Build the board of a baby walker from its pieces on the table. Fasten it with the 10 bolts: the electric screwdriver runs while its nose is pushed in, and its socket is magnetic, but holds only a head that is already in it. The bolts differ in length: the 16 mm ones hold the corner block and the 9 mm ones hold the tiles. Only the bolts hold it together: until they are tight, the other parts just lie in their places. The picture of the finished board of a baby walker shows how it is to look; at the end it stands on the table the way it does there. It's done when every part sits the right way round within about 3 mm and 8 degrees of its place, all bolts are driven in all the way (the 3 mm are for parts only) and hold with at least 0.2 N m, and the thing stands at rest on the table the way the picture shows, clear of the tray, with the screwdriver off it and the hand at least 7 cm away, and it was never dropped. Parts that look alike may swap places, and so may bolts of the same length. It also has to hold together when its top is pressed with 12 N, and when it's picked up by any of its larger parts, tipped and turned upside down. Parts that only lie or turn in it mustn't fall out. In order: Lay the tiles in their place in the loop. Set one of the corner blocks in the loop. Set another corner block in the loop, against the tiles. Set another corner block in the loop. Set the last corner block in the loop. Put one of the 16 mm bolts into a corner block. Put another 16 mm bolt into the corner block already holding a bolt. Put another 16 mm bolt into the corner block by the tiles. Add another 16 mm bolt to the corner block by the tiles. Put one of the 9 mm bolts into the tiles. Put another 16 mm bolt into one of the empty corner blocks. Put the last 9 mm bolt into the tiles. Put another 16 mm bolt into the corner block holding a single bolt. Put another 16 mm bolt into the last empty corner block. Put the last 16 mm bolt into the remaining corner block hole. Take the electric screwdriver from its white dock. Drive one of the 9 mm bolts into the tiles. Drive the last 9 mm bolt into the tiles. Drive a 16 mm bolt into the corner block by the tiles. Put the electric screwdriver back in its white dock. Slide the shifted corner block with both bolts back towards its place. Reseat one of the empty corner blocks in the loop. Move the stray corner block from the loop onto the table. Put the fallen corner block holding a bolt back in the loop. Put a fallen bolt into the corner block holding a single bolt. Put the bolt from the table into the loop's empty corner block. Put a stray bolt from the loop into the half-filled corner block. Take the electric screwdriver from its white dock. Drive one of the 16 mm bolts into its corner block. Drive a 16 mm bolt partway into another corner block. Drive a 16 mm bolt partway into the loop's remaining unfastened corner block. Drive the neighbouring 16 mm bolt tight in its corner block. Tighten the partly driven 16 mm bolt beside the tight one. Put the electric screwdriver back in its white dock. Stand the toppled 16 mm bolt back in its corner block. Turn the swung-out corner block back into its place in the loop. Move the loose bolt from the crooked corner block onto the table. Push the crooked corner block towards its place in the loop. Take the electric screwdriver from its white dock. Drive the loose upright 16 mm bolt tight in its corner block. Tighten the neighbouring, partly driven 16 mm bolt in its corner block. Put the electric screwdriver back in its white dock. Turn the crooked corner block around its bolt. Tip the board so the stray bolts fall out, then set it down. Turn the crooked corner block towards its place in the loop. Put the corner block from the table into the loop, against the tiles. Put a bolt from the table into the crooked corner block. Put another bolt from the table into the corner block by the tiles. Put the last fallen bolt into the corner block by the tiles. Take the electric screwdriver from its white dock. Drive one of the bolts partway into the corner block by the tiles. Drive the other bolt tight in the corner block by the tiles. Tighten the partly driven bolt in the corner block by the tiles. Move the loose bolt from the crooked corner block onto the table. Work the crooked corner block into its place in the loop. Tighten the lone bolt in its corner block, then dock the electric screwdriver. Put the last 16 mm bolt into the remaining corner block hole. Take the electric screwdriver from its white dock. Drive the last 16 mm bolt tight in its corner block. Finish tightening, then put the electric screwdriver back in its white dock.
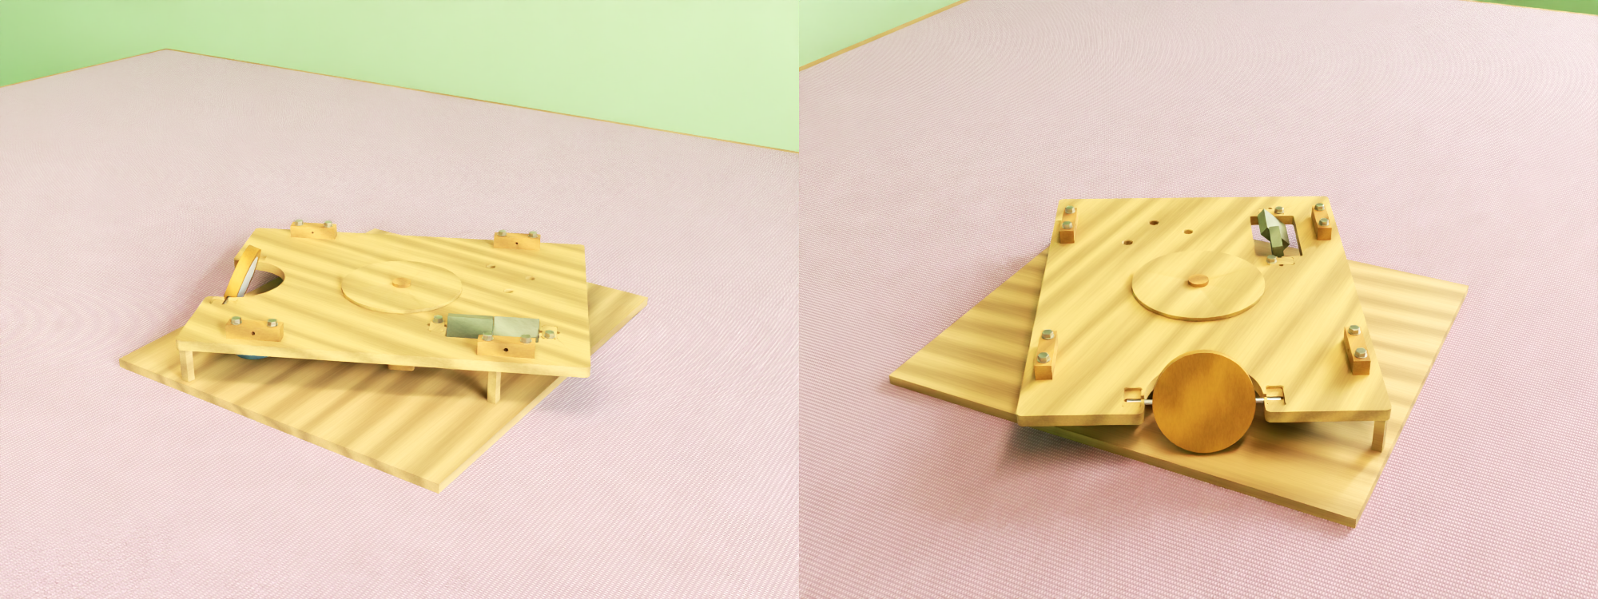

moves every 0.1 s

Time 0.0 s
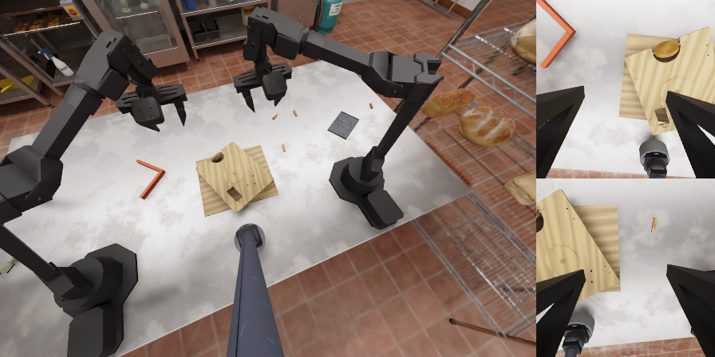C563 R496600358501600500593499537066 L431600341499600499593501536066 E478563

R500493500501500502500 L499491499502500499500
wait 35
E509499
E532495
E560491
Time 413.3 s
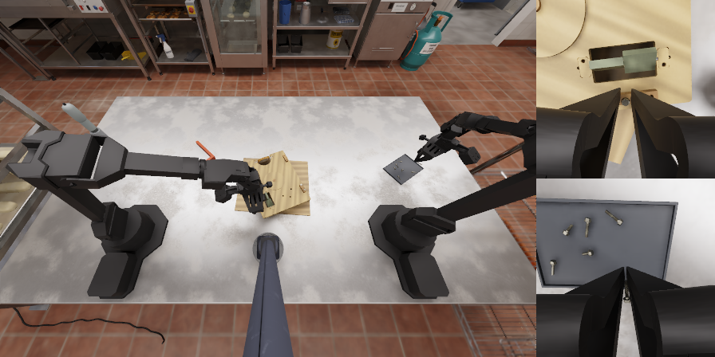C560 R652656354503600504578495563002 L493654309522597505524500403013 E500560

R487496516504505503500 L504490501501500497500
R477497524504508506500
R467497531505511509500 L504486501
R457495536505514512500 L505478501501500496500
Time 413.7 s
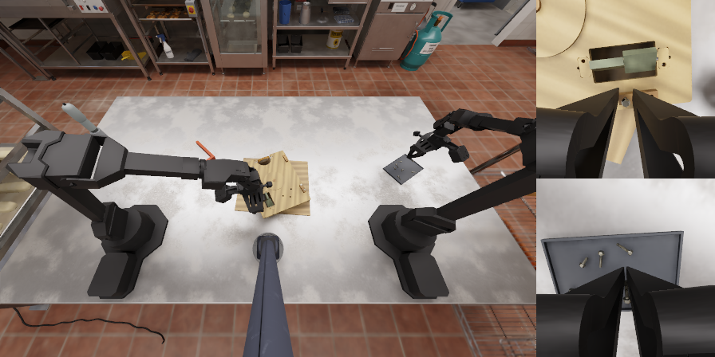C560 R644656360497600507584499555002 L493654309522597506524500403011 E500560

R450493538505516514500 L505468503501500495500
R446492539504517515500 L506457506502500494500
R443492538503517516500 L508448515504499493504
R441492534502516516500 L510446529507498492500
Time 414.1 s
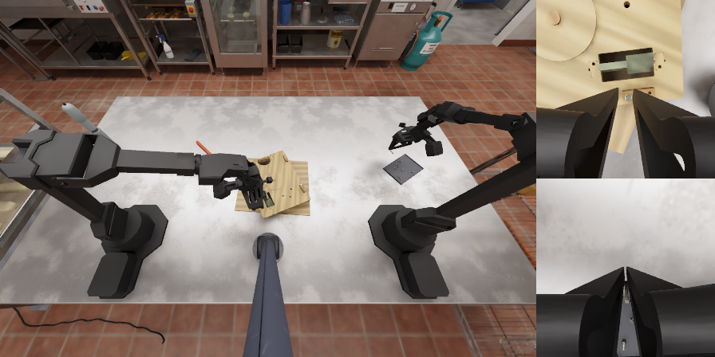C560 R627656371482598511592513537002 L494647311524597507524501403015 E500560

R440491531500516516500 L512449543510497492500
R440489528499515516500 L512457553512497492500
R439488527498515517500 L511461557512496493500
R438488524497515517500 L510462557513496493500
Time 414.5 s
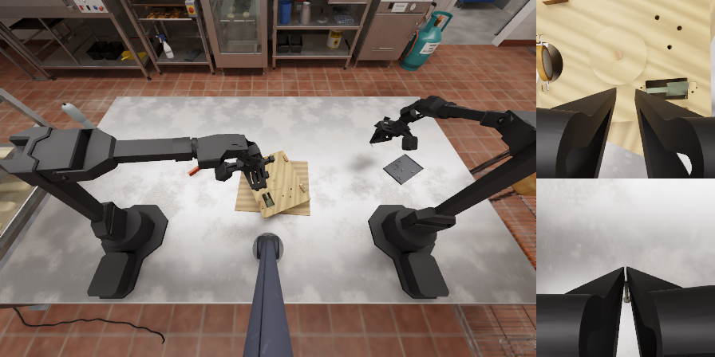C560 R608654378467594513593530519002 L497636326529594519528511404015 E500560

R437488522495515517500 L508464557513496494500
R435487519494514517500 L506464556513496494500
R434485516493514517500 L505465556513496494500
R433485512492513517500 L504467556513496494500
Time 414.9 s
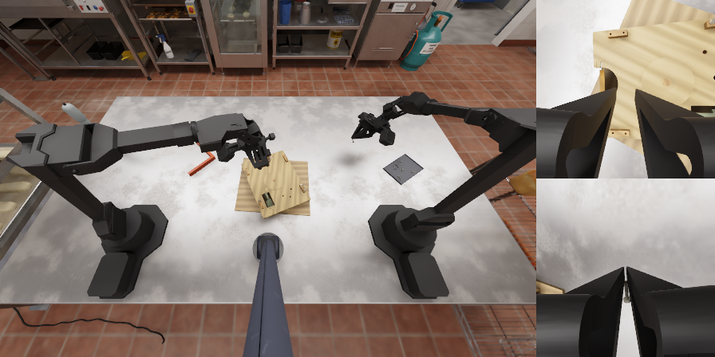C560 R588652383453587511588548500002 L498628344531589532533522408015 E500560

R433484508491513517500 L505473551512496494500
R434483506490512516500 L507482542509497495500
R434482504489512516500 L507491530507498496500
R434481502488511516500 L508497519
